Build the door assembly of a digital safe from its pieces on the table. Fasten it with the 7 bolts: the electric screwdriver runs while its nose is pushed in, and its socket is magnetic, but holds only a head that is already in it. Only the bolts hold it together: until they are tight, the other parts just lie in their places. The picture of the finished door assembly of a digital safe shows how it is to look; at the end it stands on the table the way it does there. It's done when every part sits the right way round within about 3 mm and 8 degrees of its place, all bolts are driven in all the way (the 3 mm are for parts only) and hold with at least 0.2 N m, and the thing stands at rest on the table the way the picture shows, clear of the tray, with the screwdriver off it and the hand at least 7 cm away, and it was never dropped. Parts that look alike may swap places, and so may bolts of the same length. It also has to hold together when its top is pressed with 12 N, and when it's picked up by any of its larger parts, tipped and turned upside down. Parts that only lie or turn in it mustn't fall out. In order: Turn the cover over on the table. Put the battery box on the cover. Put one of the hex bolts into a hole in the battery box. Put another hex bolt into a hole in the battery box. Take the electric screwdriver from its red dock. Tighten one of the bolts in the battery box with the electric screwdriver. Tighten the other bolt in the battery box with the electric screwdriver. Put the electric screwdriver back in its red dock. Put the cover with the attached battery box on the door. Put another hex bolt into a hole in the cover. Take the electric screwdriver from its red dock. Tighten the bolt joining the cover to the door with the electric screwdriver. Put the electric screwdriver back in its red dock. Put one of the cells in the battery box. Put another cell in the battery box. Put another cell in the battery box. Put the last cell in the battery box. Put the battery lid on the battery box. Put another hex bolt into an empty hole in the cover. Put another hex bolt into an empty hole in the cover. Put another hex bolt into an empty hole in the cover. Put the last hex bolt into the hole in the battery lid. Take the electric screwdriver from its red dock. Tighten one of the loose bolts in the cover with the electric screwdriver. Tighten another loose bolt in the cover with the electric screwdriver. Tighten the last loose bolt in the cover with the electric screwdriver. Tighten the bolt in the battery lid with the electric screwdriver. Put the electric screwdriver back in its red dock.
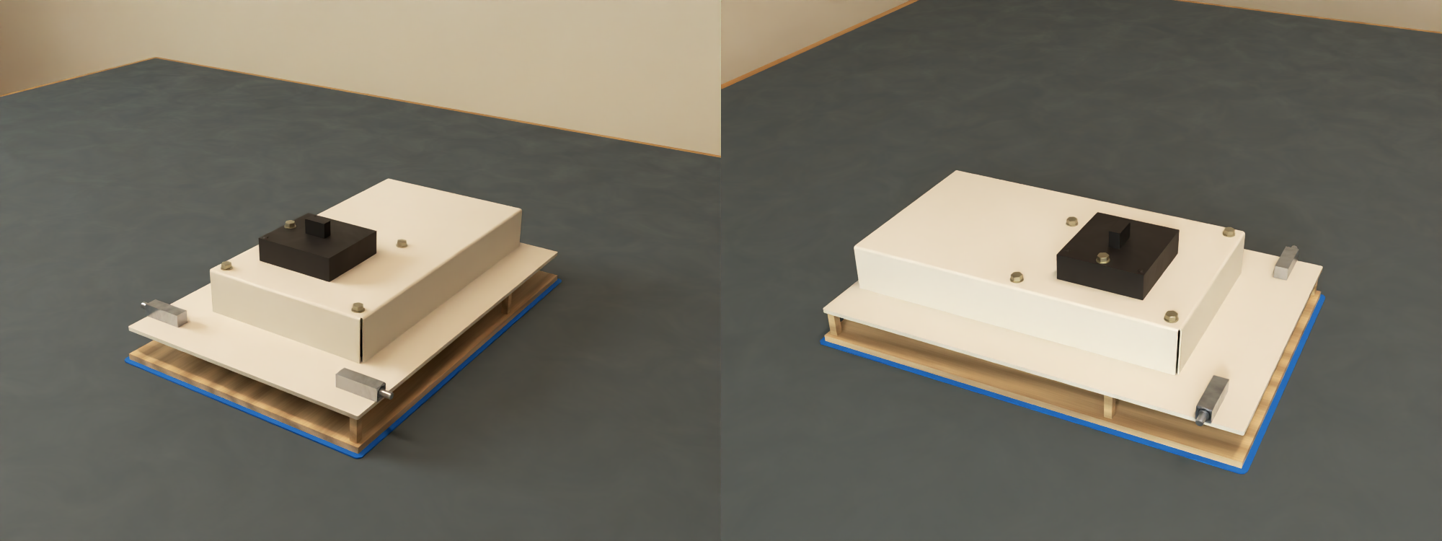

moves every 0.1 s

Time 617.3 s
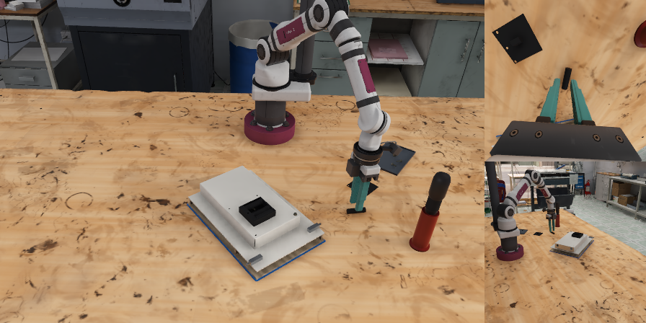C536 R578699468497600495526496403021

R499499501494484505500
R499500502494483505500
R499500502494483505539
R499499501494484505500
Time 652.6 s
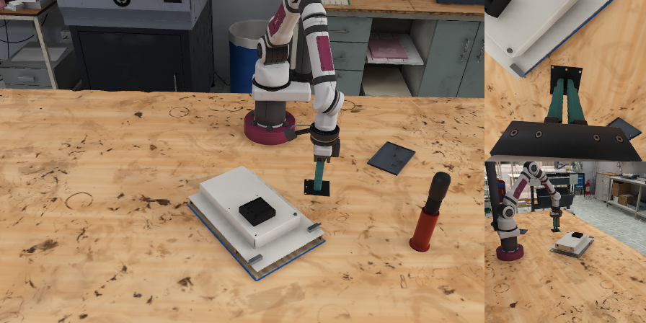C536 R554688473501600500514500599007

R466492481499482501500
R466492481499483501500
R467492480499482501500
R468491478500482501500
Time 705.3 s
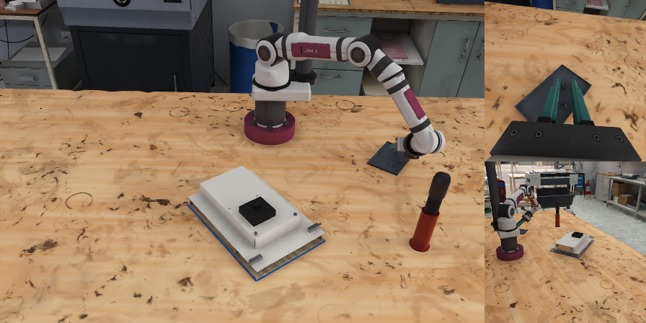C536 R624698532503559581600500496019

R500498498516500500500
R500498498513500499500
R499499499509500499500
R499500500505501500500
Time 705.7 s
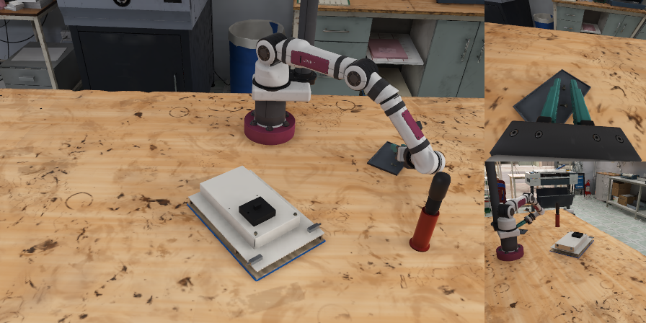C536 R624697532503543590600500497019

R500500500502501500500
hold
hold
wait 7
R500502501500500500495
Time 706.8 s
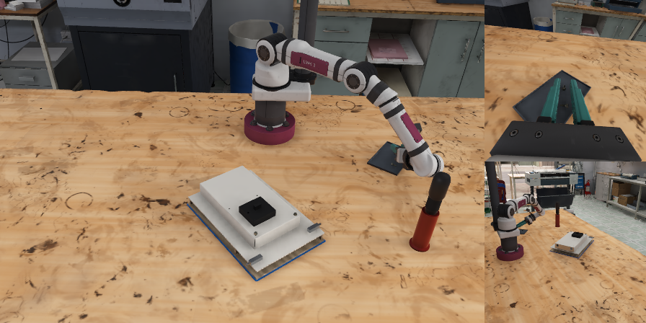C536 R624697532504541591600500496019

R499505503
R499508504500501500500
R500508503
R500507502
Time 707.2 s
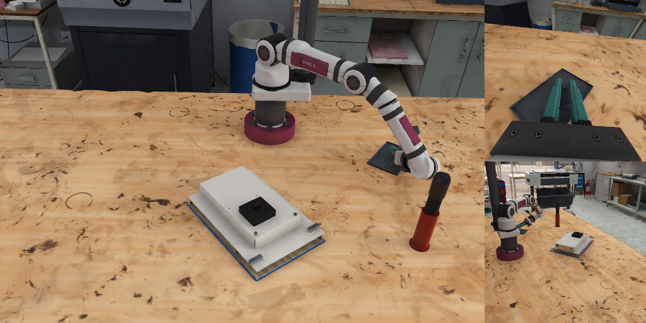C536 R624701533504541591600500495014

R500507501
R500506501
R500505501
R500504500
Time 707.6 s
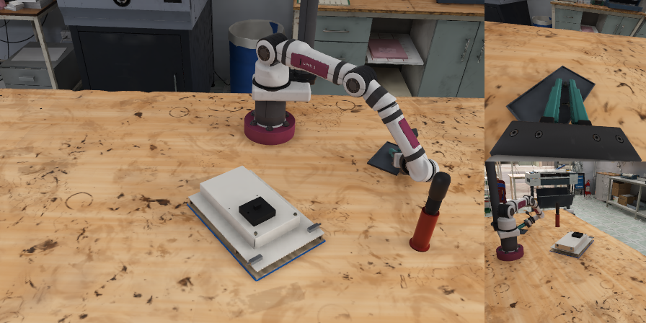C536 R624703534504541591600500495014

R500503500
hold
R500502500500500500494
hold
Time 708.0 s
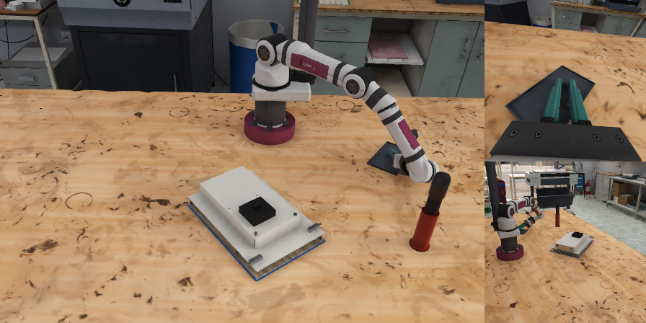C536 R624703533505540591600500495014

R500502500499500500494
R500502500499500500496
hold
hold
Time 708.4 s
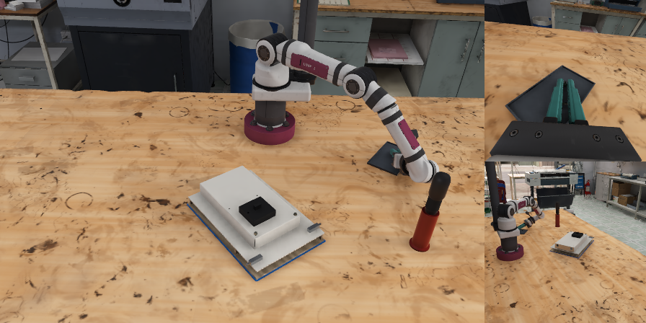C536 R624703533505540591600500495008

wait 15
R500499500
R500492500
R498484498
R491482491498501499500
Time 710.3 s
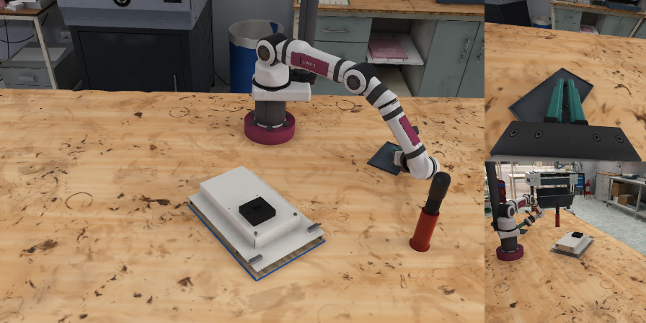C536 R624701533505541591600500495008

R483485482495502497500
R474491474492502496500
R466495468489502495500
R463497466488503495500
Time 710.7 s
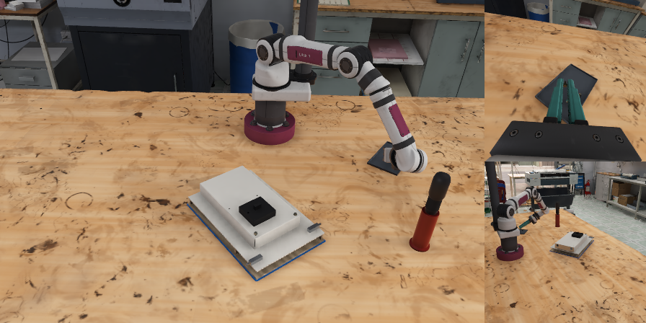C536 R613695523512551585599493490008

R462497467487503496500
R460497467486502497500
R460496466486502497500
R460496466486503498500
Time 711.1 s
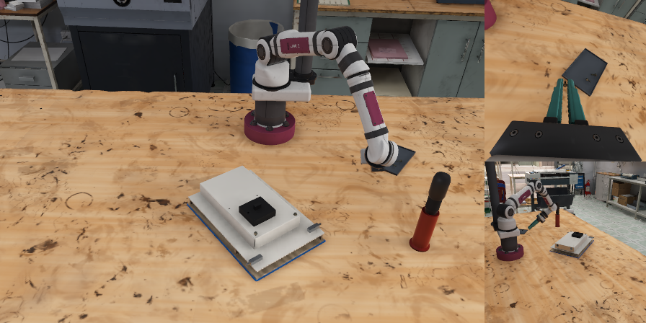C536 R597694509520565573598484487008

R459496468485503499500
R459494469484503499500
R458493469484503500500
R458493469485503502500
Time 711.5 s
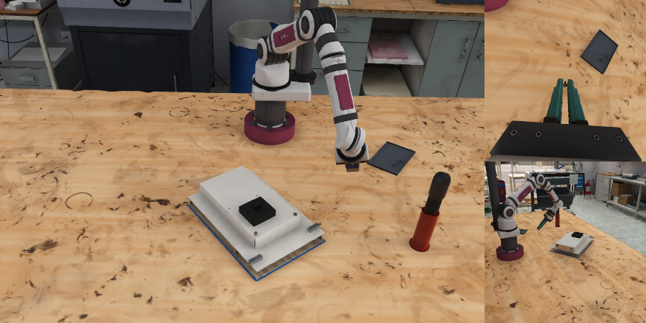C536 R582691497525578558597479485008

R458494469485503503500
R457495469485503503500
R455495470485504504500
R455494471485504505500
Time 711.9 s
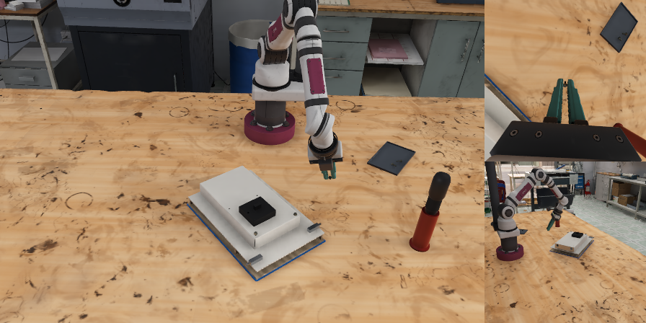C536 R561688482526590535596479484008

R455493473486503506500
R455492473487503506500
R454493473487504506500
R453494474487504507500
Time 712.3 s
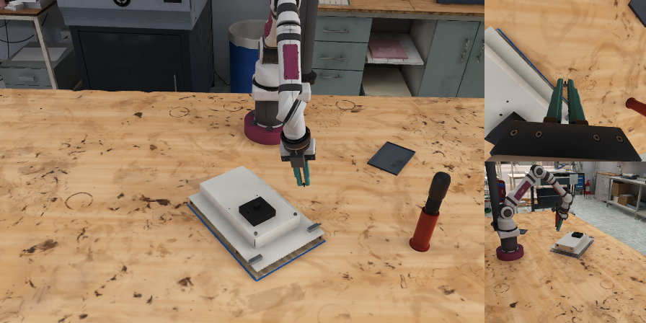C536 R541685471520597516597483482008

R453494475488503508500
R452494476489503509500
R451494478489503509500
R449494479490503509500
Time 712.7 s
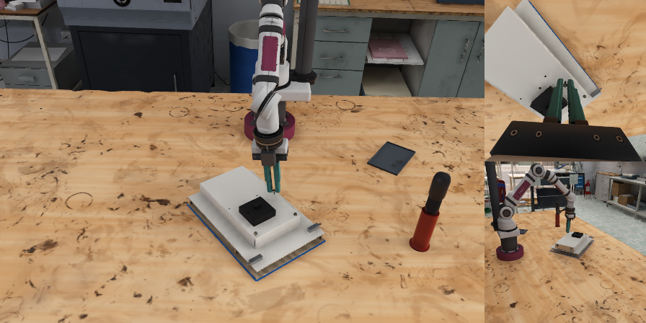C536 R521682462510599499597490480008

R449494480491503509500
R452494483492503508500
R457496486493503508500
R468503490495502506500
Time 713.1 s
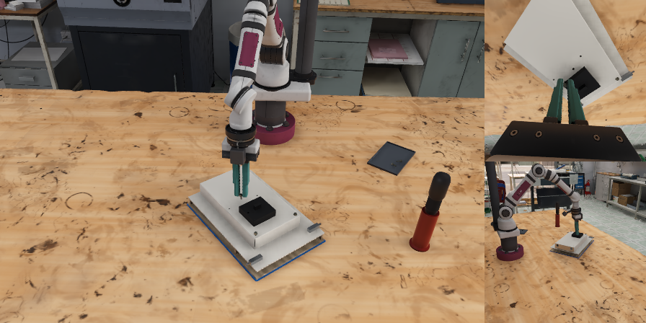C536 R501680455499599488597498477008

R479509493496501504500
R490512496
R497512499
R500507500
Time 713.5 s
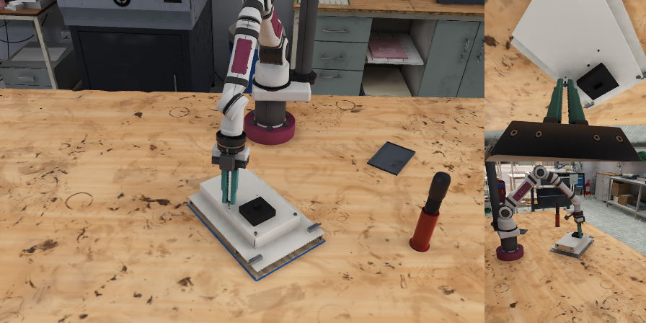C536 R496684453496599485597501476008

R500503500
hold
hold
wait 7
R500501500
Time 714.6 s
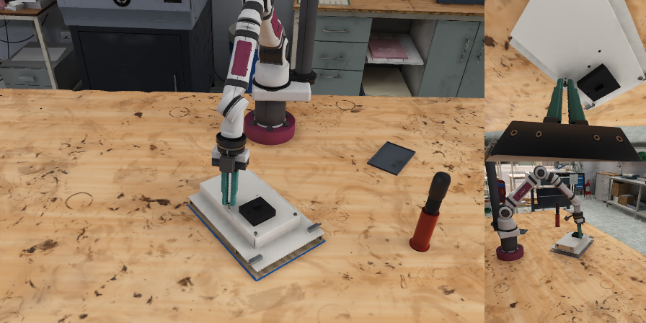C536 R496685453496599485597501476008

R500502500
R500502501
R500503501
R500503500
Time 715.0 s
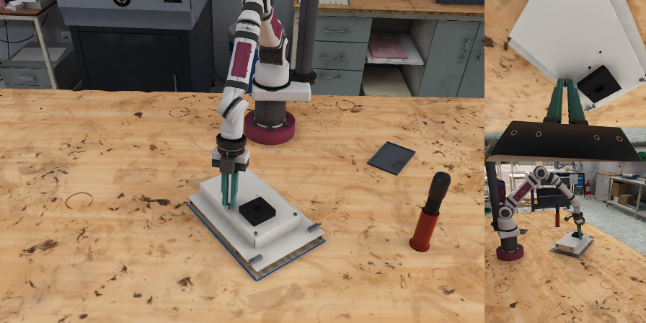C536 R496686453496599485597501476008

R500503500
R500502500
hold
hold
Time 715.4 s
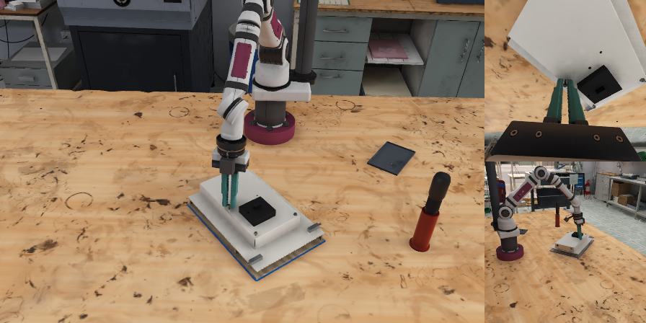C536 R496686453496599484597501476008

hold
hold
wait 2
R500501500
R500500500
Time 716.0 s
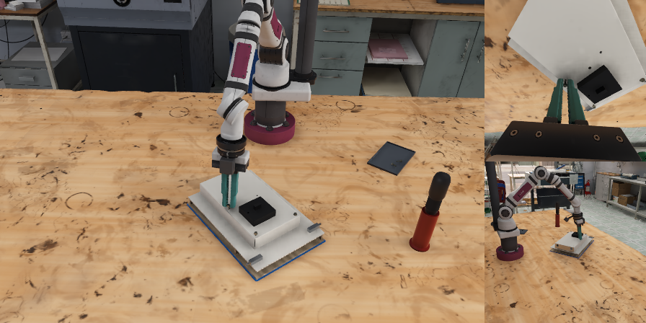C536 R496686453496599484597501476008

R500499500
R500498501
R500499502
R500500502
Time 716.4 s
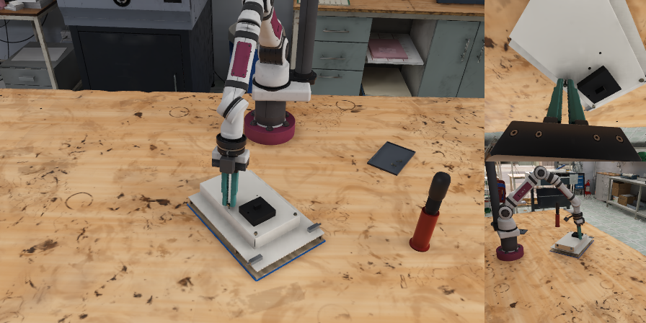C536 R496686454496599484597501476008

R501500502
hold
R501501501
R500502500
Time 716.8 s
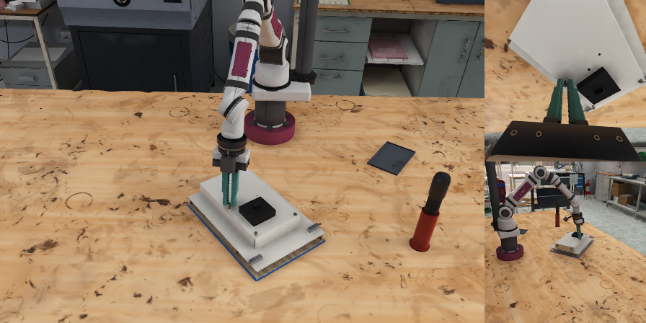C536 R496686454496599484597501476008

R499503500
R499503500
hold
R500500500
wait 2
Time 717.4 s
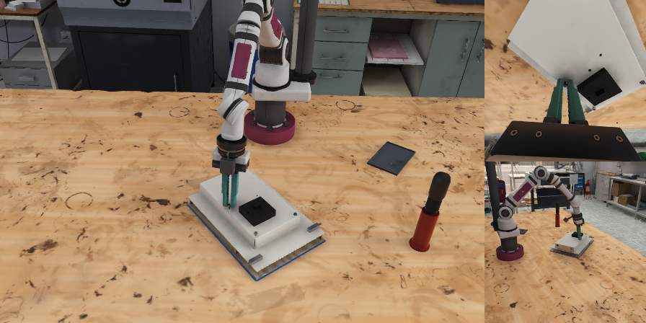C536 R496687454496599485597501476008

hold
R500501500
R500503500
R500503500
R500502500
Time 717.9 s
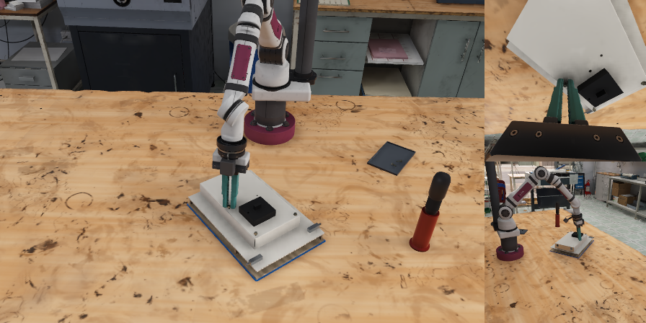C536 R496688454496599485597501476008

R500502500
R500502500
hold
hold
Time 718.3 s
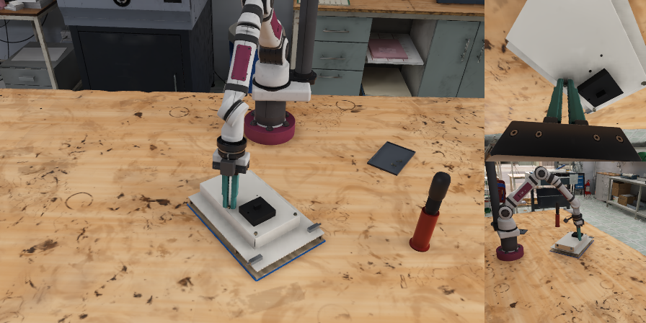C536 R496688454496599484597500476008

hold
hold
R499502500500501501514
R499502500500501501507
hold
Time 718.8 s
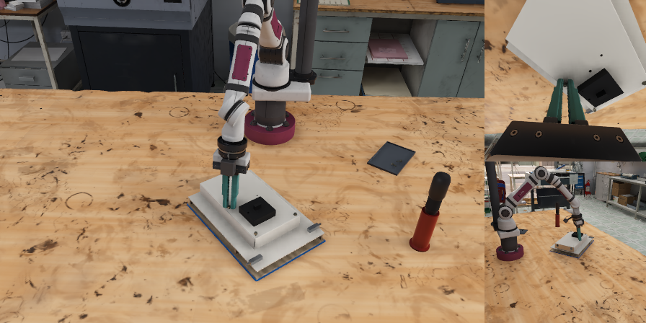C536 R496688454495599484597501475008

hold
hold
hold
hold
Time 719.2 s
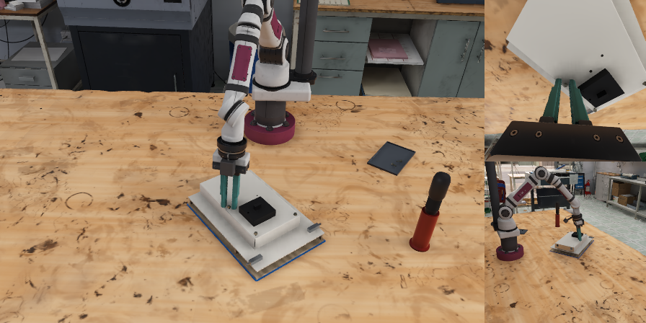C536 R496688454495599484597501475015

hold
hold
hold
hold
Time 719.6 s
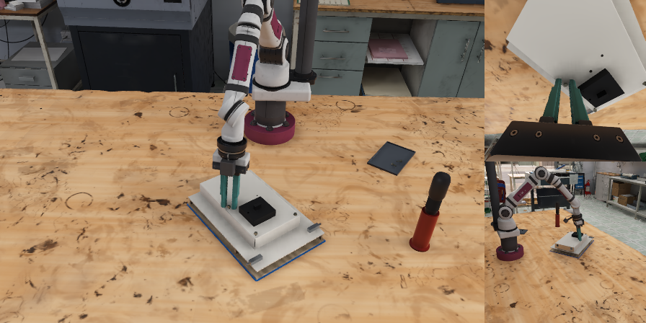C536 R496688454495599484597501475015

hold
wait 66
R501498500
R501490500
R504483501500499500500
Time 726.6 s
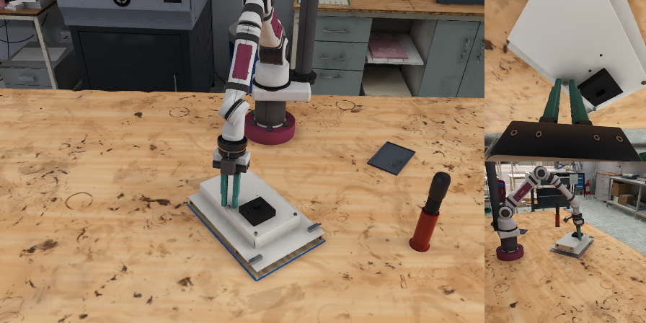C536 R496687454495599484597501475015

R510481503501497500500
R520484505501495500500
R533489508501493499500
R542494512501491499500
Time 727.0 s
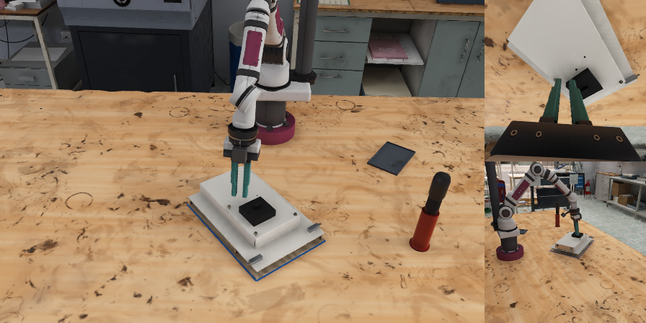C536 R505680456496599485598501482015

R547496514501489499500
R547498516501489499500
R546500517502488499500
R546502517502488499504
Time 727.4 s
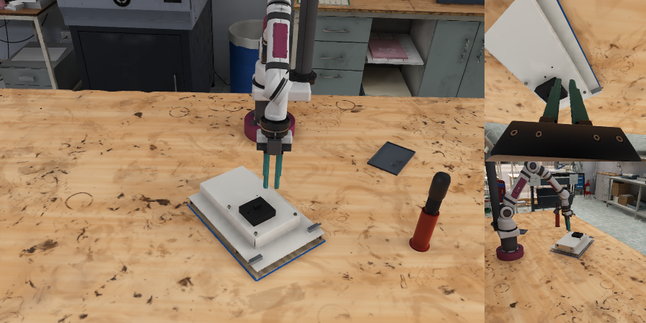C536 R524679462498599485600502498015

R545503518501488499500
R545503519502487499500
R545504520502487499500
R545505521502487499500
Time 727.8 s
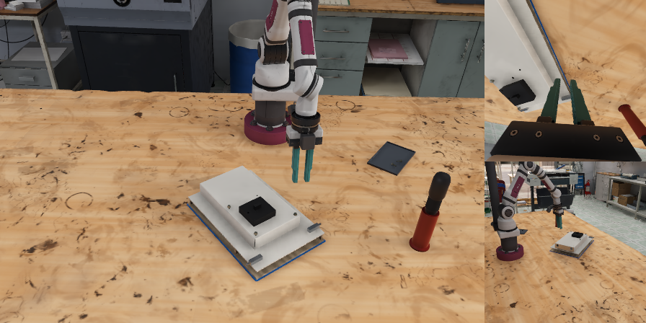C536 R544680470500599487599502516019

R544505523502487499500
R544505525502486499500
R544505525501485499500
R543506526502485499500
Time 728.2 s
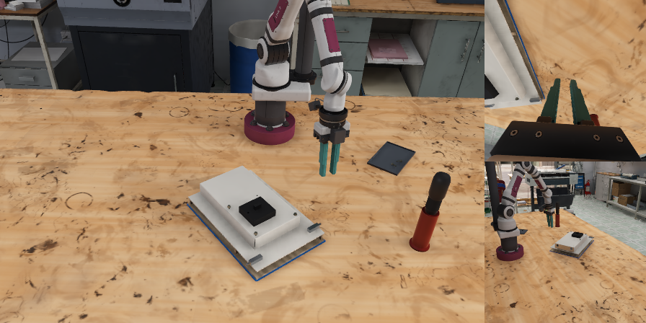C536 R563682480502599489593502536019

R543507526502486499500
R542508526502486499500
R541508526502486499500
R540508526502486499500
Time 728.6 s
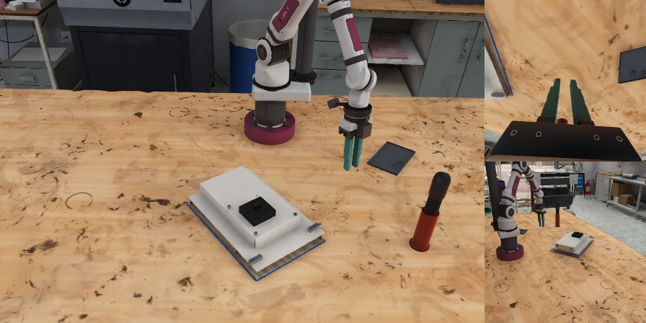C536 R581685491503600492584502554019

R540508527502486499500
R540508529502486500500
R540510529501486500500
R540511529501486499500
